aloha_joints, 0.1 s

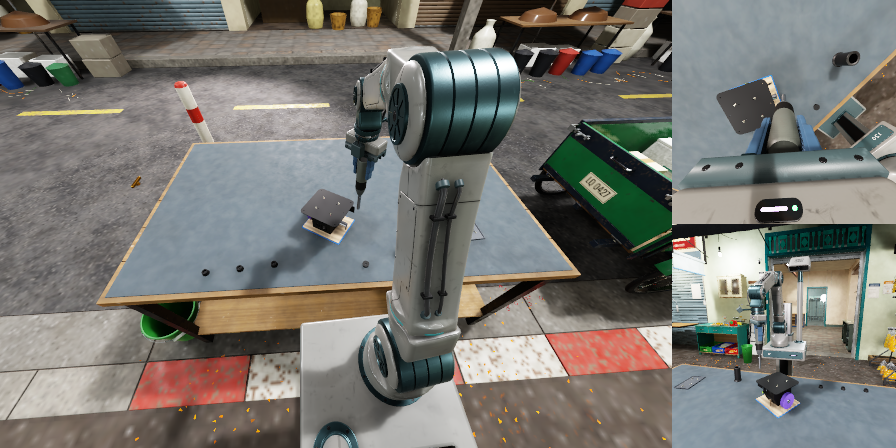R joints -5 19 -6 97 2 65 -133, 548 4 313, 0 0 -100, -75 -67 0, 36. Torso joints 513. Base. Camera -1 142 758, 62 -6 -78, -10 -99 0
[-0.091, 0.323, -0.104, 1.691, 0.036, 1.128, -2.320, 0.33, 0.513, 0.000, 0.000, 0.000]

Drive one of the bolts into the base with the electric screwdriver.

[-0.119, 0.363, -0.090, 1.635, 0.035, 1.144, -2.279, 0.24, 0.513, 0.000, 0.000, 0.000]
